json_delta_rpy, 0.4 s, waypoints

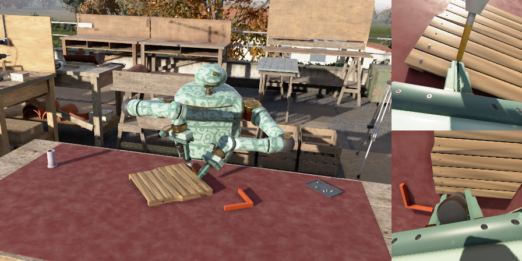R 579 -126 177, -4 17 -99, -74 -67 -8, 32. L 527 -50 52, 45 -64 -62, -82 -57 0, 2. Base. Camera 2092 -129 826, -94 3 -33, 2 100 3

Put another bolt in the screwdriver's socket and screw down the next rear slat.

{"right": {"position": {"x": -2.2, "y": 0.0, "z": 0.2}, "rotation": {"roll": -11.0, "pitch": 10.2, "yaw": -26.0}, "grip": 0.00}, "left": {"position": {"x": 0.3, "y": -0.4, "z": 1.2}, "rotation": {"roll": -0.3, "pitch": -0.2, "yaw": -0.1}, "grip": 0.00}, "base": {"forward": -0.1, "left": 0.0, "turn_left": 0.0}}
